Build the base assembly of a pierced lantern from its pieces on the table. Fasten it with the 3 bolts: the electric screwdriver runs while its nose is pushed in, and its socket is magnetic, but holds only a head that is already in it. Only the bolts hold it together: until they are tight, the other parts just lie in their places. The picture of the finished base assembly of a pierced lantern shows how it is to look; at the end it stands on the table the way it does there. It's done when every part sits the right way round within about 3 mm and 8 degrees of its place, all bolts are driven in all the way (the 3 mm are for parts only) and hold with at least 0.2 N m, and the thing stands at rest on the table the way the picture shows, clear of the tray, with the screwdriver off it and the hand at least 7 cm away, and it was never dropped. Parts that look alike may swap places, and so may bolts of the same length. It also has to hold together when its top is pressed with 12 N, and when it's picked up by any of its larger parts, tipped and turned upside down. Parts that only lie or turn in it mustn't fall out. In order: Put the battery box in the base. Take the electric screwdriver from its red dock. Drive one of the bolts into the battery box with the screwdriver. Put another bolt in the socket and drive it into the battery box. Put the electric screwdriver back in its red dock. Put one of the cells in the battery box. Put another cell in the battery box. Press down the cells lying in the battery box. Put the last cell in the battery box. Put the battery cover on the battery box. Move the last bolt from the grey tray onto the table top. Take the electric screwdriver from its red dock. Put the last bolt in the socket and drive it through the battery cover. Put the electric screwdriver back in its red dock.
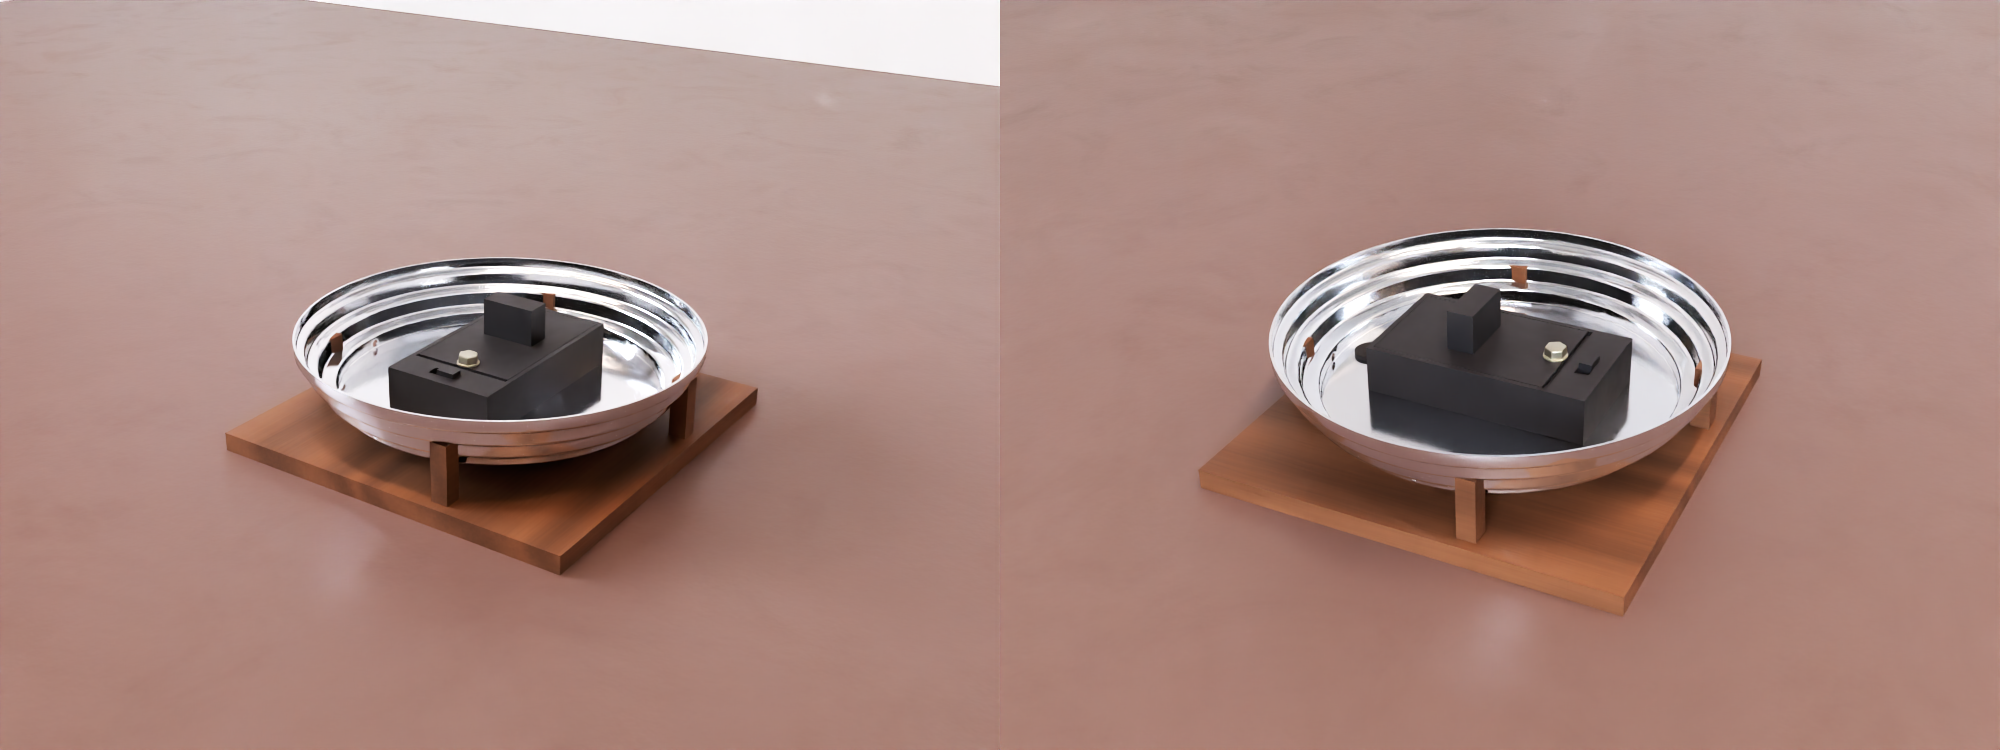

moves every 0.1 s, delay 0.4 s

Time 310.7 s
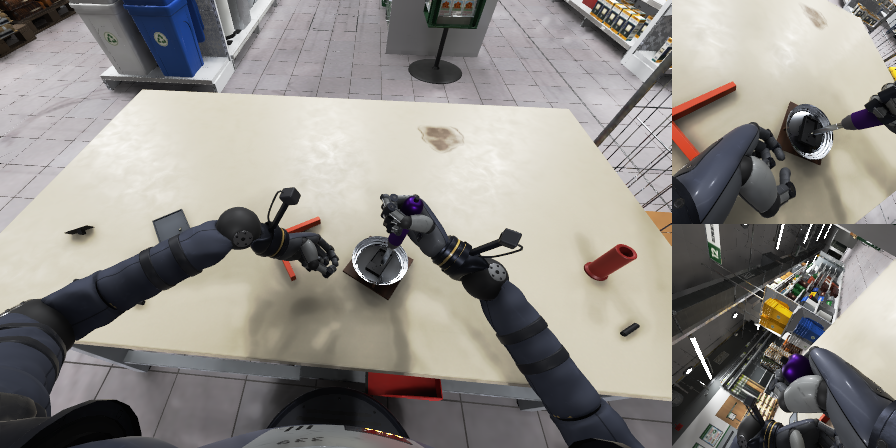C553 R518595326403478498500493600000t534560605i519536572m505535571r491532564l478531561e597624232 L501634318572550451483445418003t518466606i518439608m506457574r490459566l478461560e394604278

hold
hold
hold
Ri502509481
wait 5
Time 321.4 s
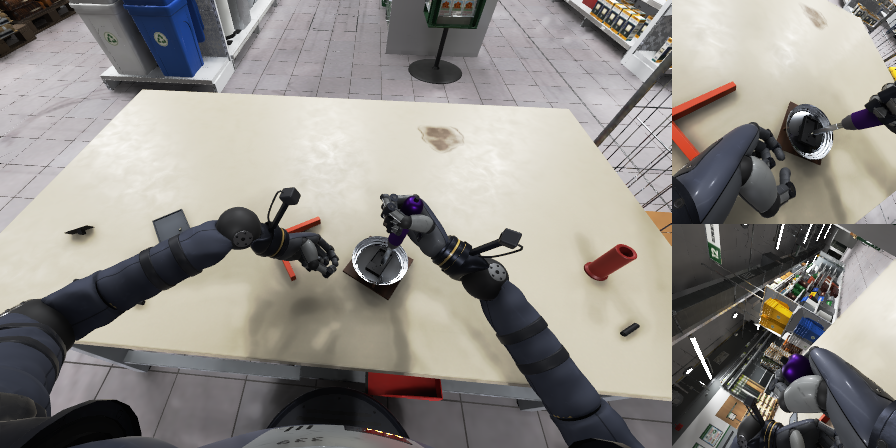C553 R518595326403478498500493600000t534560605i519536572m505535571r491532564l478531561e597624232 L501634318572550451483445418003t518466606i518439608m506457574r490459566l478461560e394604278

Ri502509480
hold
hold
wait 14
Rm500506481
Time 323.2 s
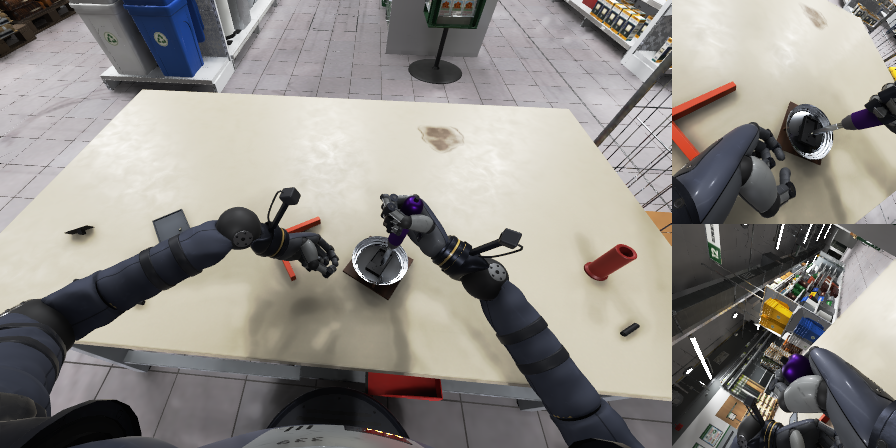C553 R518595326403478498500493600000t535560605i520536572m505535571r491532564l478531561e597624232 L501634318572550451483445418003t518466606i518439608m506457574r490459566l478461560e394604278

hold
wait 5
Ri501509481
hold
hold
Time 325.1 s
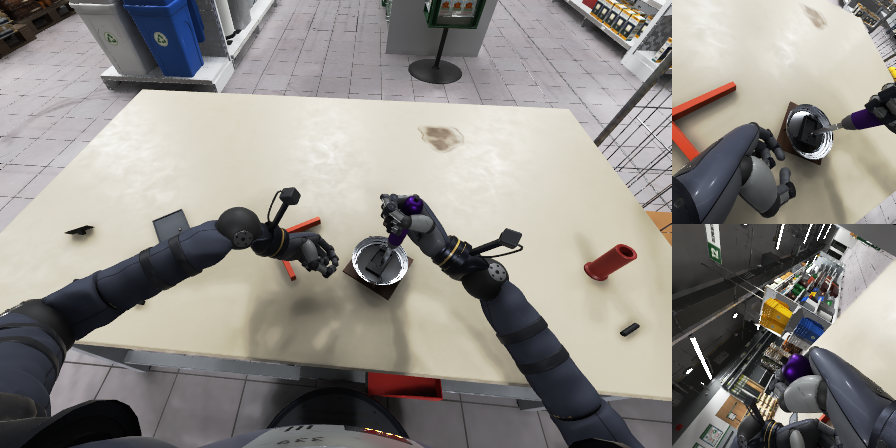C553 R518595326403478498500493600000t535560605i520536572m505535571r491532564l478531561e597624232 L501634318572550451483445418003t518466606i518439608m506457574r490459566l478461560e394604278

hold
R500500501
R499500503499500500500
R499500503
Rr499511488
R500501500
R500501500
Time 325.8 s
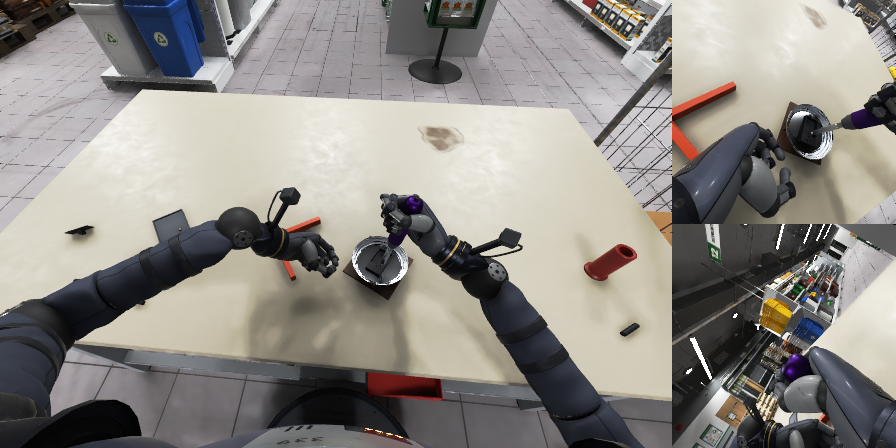C553 R518595327403477499500493600000t535560605i520536572m505535571r491532564l478531561e596624232 L501634318572550451483445418003t518466606i518439608m506457574r490459566l478461560e394604278

R500501500l499511489
R500501500
hold
R499500499
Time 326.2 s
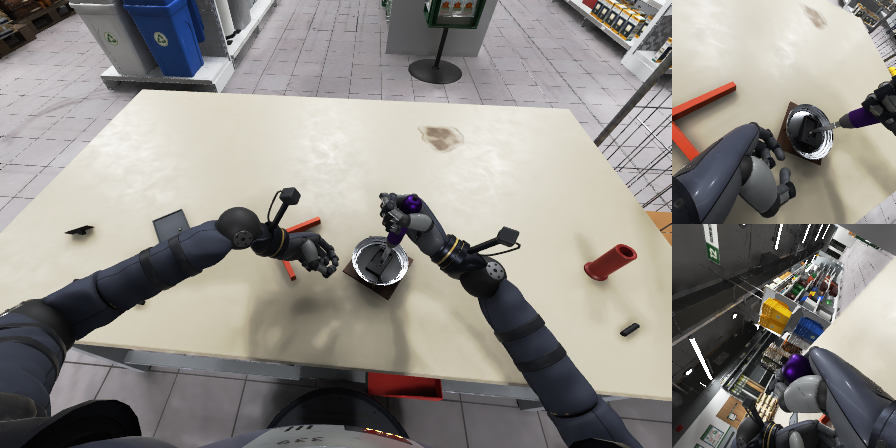C553 R518596327403477499500494600000t535560605i520536572m505535571r491532564l478531561e596624233 L501634318572550451483445418003t518466606i518439608m506457574r490459566l478461560e394604278

hold
hold
R500500500
hold
R501500500
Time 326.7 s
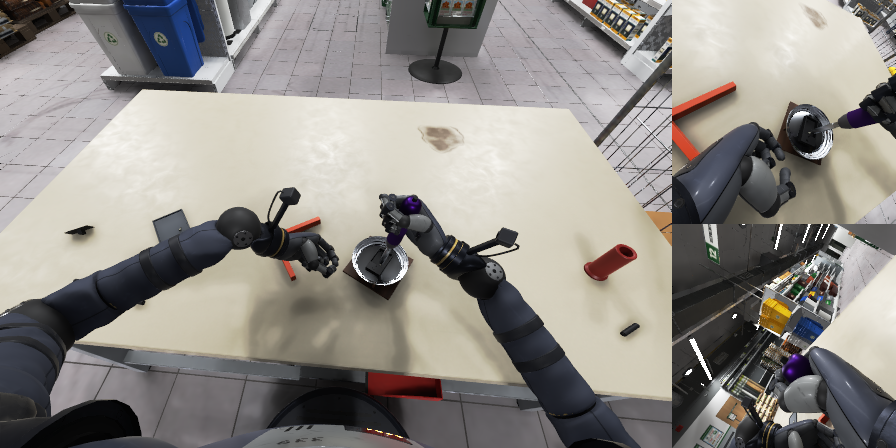C553 R517596327403477499500494600000t535560605i520536572m505535571r491532564l478531561e596625232 L501634318572550451483445418003t518466606i518439608m506457574r490459566l478461560e394604278

hold
R497500500500500498500
R492500500500500495500
R490501500500500494500
R490502500500500493500
R489502499500500493500
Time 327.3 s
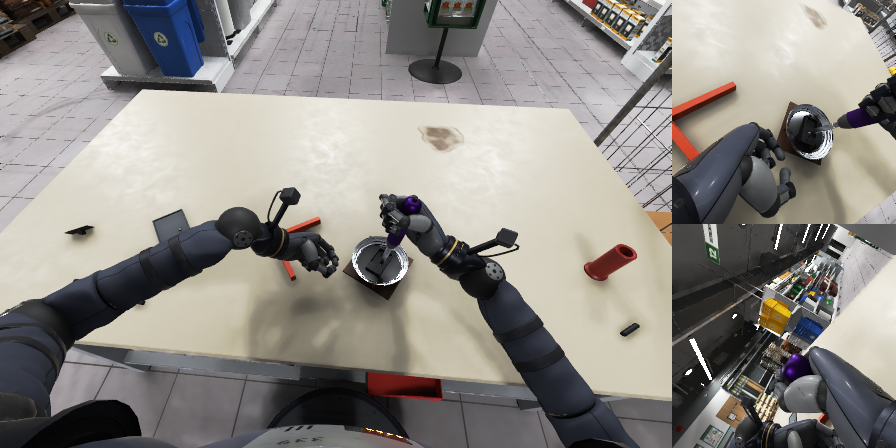C553 R518597328403477499500494600000t535560605i520536572m505535571r491532564l478531561e595625232 L501634318572550451483445418003t518466606i518439608m506457574r490459566l478461560e394604278

R490503499500500494500
R493502499500500495500
hold
hold
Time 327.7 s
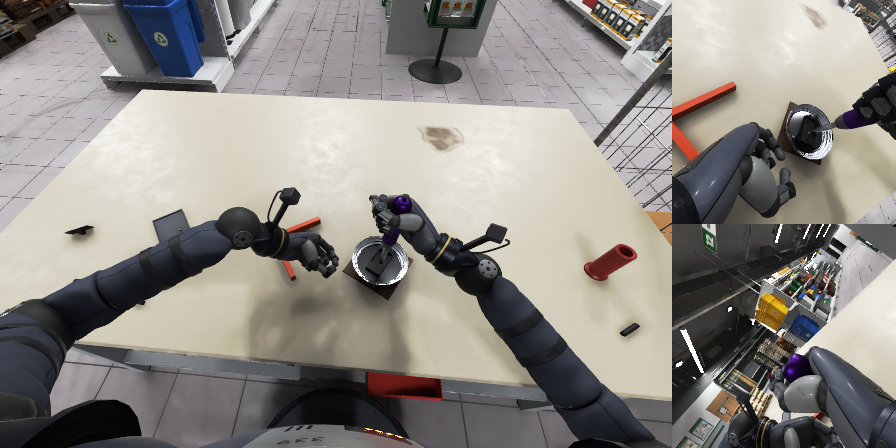C553 R512598328401487499499494600000t535560605i520536572m505535571r491532564l478531561e601621238 L501634318572550451483445418003t518466606i518439608m506457574r490459566l478461560e394604278

hold
Rr499510487
hold
hold
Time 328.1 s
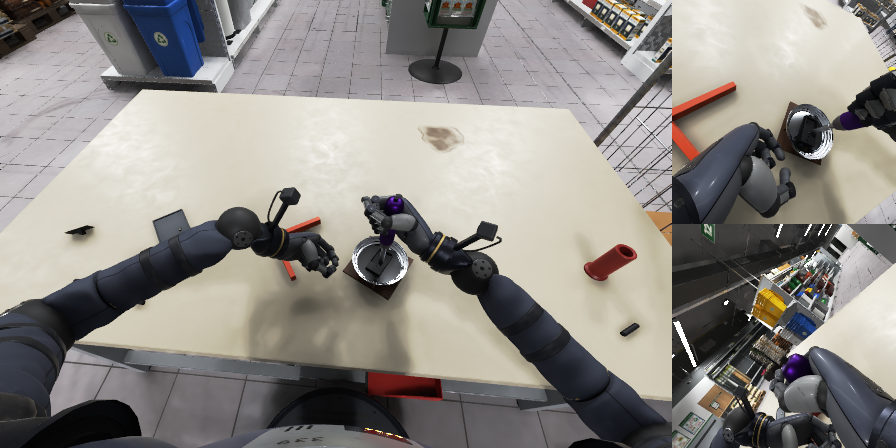C553 R511599327400491499499494600000t535560605i520536572m505535571r491532564l478531561e604618240 L501634318572550451483445418003t518466606i518439608m506457574r490459566l478461560e394604278

Ri501509481
hold
hold
hold
Rr499511488
hold
hold
hold
hold
hold
Rl499511488
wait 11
Ri502509481
Rr500511489
hold
hold
hold
hold
hold
Rr499511488
Rt499511494
hold
Rl499511489
hold
hold
hold
hold
hold
Rt499512493
hold
hold
hold
hold
hold
Rm500506481
hold
hold
hold
Rt499512492
hold
Ri501509480l499511488
hold
hold
Rr499511488
hold
Rt500511494
hold
hold
hold
hold
hold
Ri502509481
Rm501506481
hold
hold
hold
Rl500511489
hold
hold
hold
hold
hold
hold
Ri501509481
Rt499512492
hold
hold
Rl499511489
hold
Rt499511494
hold
Rr499510487
hold
hold
hold
hold
hold
Rr499511488
Ri502509481l499511488
Rt500512493
hold
hold
hold
hold
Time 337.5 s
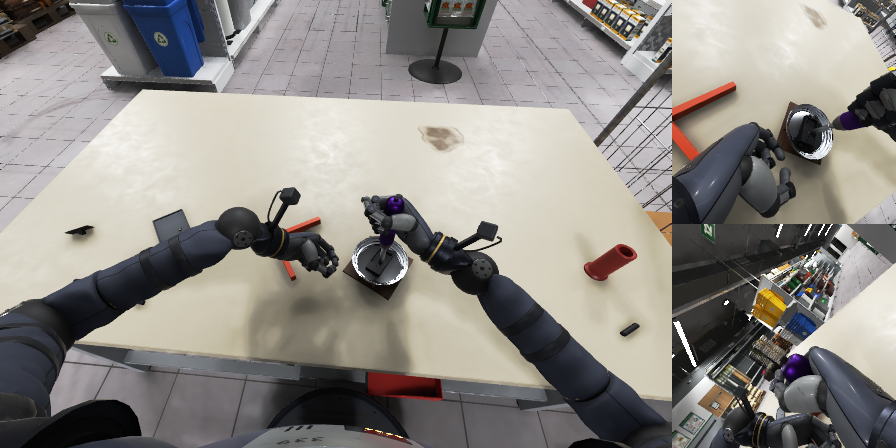C553 R511599328400491499499494600000t534560605i520536572m506535571r491532564l478531561e604618240 L501634318572550451483445418003t518466606i518439608m506457574r490459566l478461560e394604278

hold
hold
hold
Rl499511489
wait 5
Rr499511489
hold
R500499500t499512492
Ri501509481
R500498500
R501497500500500500500
R503497500500500501500
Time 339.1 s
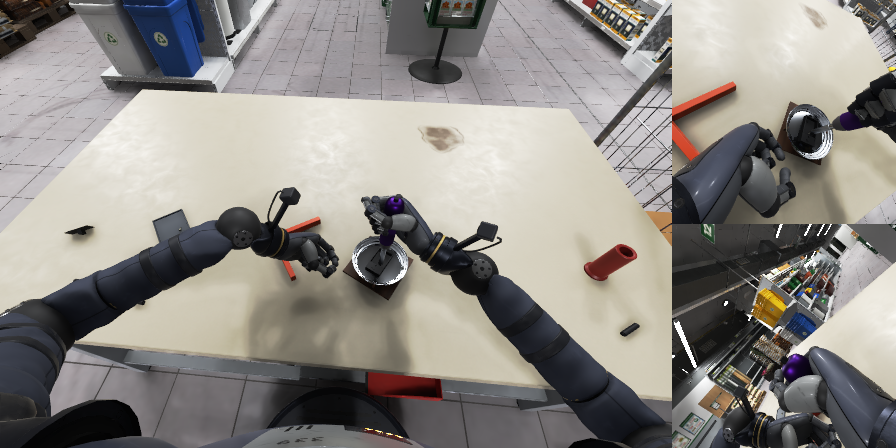C553 R511599327400491499499494600000t535560605i520536572m506535571r491532564l478531561e604618240 L501634318572550451483445418003t518466606i518439608m506457574r490459566l478461560e394604278

R505498499500500502500
R507498499500500503500
R508498500500500504500m500507481
R508498500500500504500t499511494
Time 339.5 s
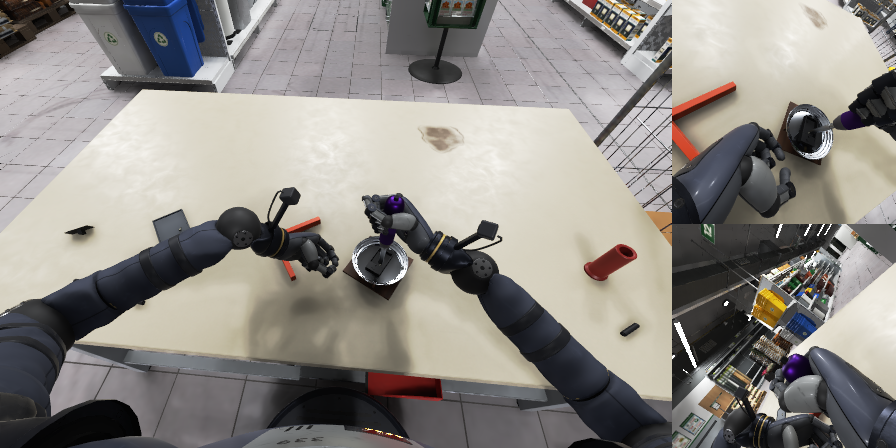C553 R511598328401490499499494600000t535560604i519536572m506535571r491532564l478531561e604619240 L501634318572550451483445418003t518466606i518439608m506457574r490459566l478461560e394604278

R507497500500500504500
R506497500500500504500i502509481
R506497499500500503500r500511488
R505497499500500502500
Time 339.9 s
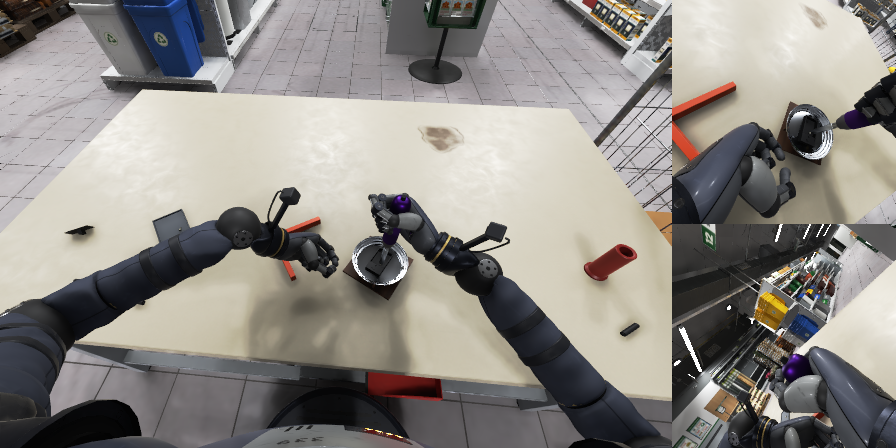C553 R514597328401484499500494600000t534561604i519536572m505535571r491532564l478531561e600622236 L501634318572550451483445418003t518466606i518439608m506457574r490459566l478461560e394604278

R503498499500500502500
hold
hold
hold
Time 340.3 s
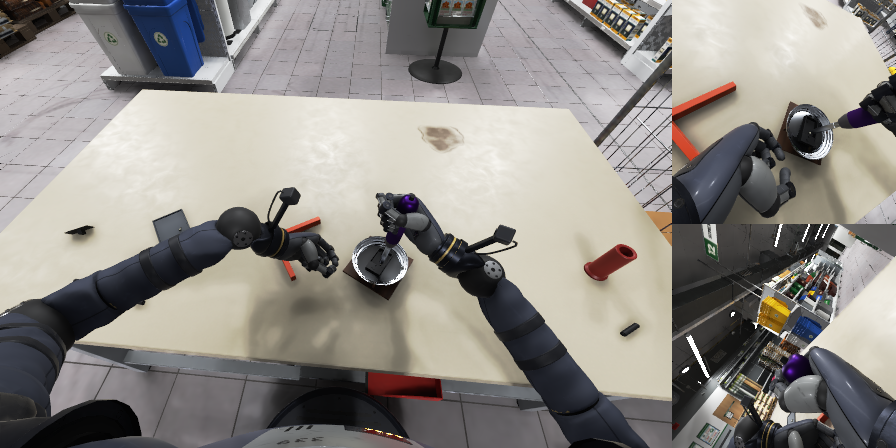C553 R517596327402479499500494600000t534560605i520536572m505535571r491532564l478531561e597624233 L501634318572550451483445418003t518466606i518439608m506457574r490459566l478461560e394604278

R500499500
Rt500512493l500511489
Rr499511488
hold
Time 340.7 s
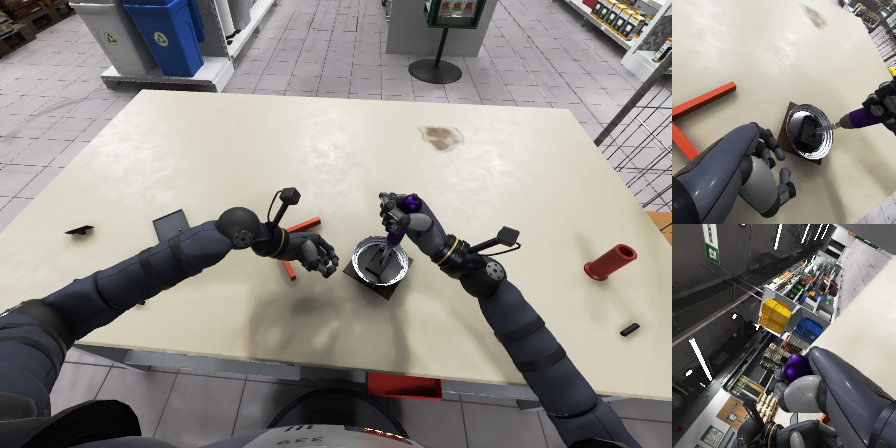C553 R517595327403477499500494600000t534560605i520536572m505535571r491532564l478531561e596624232 L501634318572550451483445418003t518466606i518439608m506457574r490459566l478461560e394604278

hold
hold
Rm501507481
Rl499511489
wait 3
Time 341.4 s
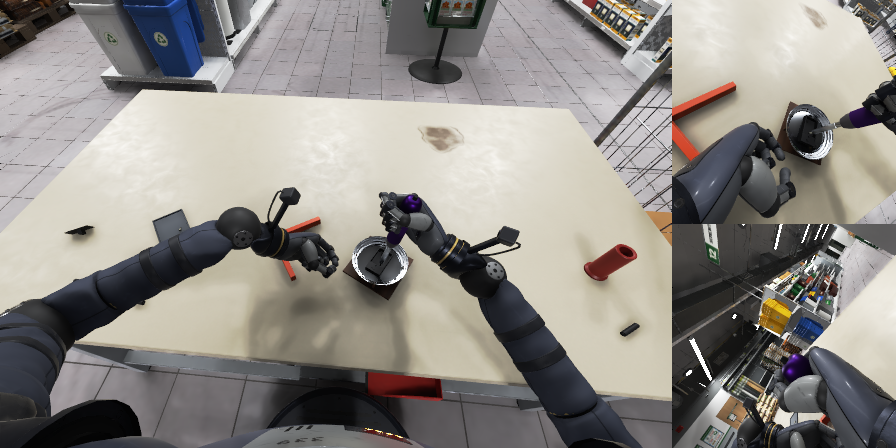C553 R517595327403477499500494600000t535560605i520536572m505535571r491532564l478531561e596624232 L501634318572550451483445418003t518466606i518439608m506457574r490459566l478461560e394604278

Rt499512492
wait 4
Ri501509481
hold
hold
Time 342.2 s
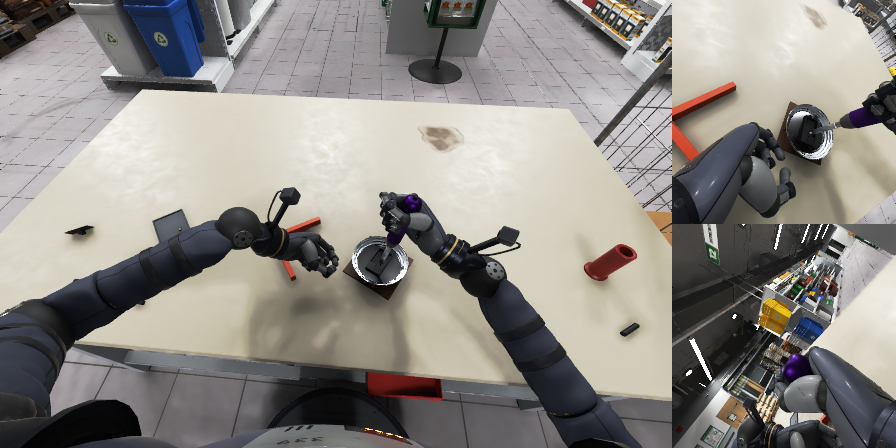C553 R517595327403477499500494600000t535560604i520536572m506535571r491532564l478531561e596624232 L501634318572550451483445418003t518466606i518439608m506457574r490459566l478461560e394604278

Rt499511494
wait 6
Ri502509481
hold
hold
hold
hold
hold
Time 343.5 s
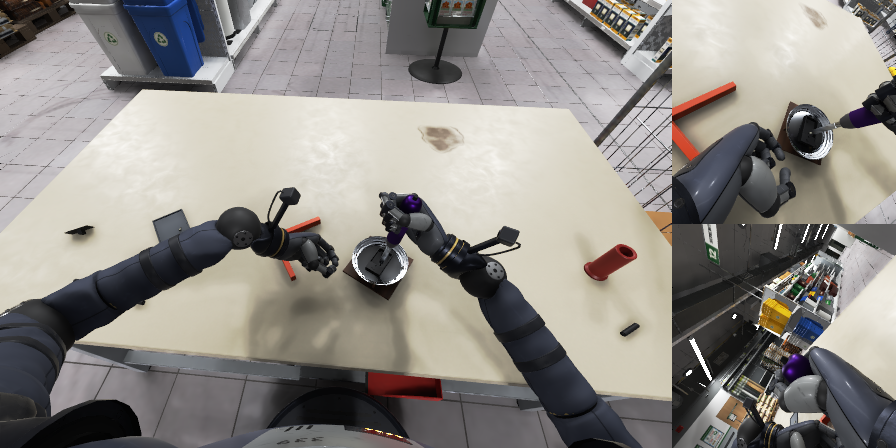C553 R517595327403477499500494600000t534560605i520536572m506535571r491532564l478531561e596624232 L501634318572550451483445418003t518466606i518439608m506457574r490459566l478461560e394604278

hold
hold
hold
hold
Rt500512493
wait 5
Rt499512492
hold
Rr498511488
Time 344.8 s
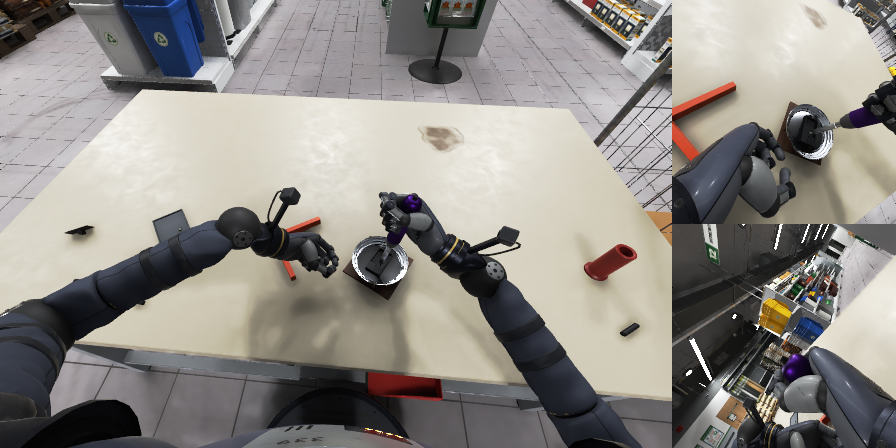C553 R517595327403477499500494600000t535560605i520536572m506535571r491532564l478531561e596624232 L501634318572550451483445418003t518466606i518439608m506457574r490459566l478461560e394604278

hold
Ri501509481
Rr499511488l499511489
hold
hold
hold
Rt499511494
hold
hold
Rr500511488
Ri502509481
hold
hold
hold
hold
Rm500506481
hold
hold
hold
hold
Rt500512493
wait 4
